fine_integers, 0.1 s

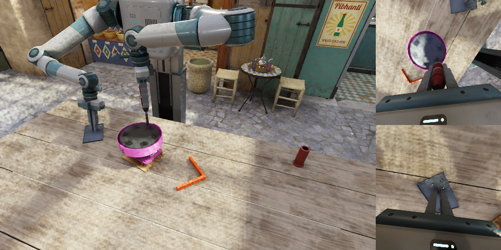R 449 -178 17, 20 1 -98, -3 100 0, 10. L 461 161 254, -2 0 -100, -82 -57 1, 30. Base. Camera 1125 578 698, -76 -26 -59, -33 94 2
44862,-17801,1716,-480,29375,60,1040,46059,16143,25363,27803,-14455,-203,3004,0,0,0

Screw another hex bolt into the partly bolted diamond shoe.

44821,-17741,1633,-467,29373,62,1040,46046,16210,25230,27803,-14455,-204,1965,0,-21,-2
